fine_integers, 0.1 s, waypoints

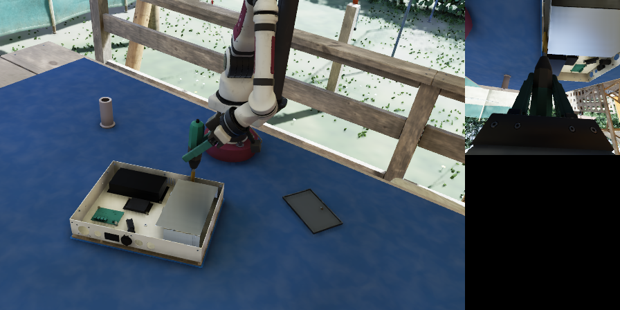R 267 39 142, 20 -64 -74, 95 31 0, 34. Camera 969 546 768, -71 -39 -58, -54 84 9
26678,3866,14216,14651,20096,-5697,3381

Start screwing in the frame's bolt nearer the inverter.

26636,3915,14233,14741,20204,-5635,0
